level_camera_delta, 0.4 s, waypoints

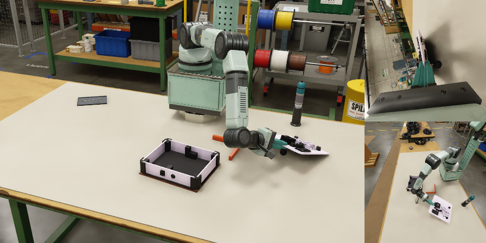R 373 744 1290, 82 36 44, -28 93 -24, 3. Camera 829, 0 45 89, 100 0 0

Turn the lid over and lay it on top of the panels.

R542419536467500538497
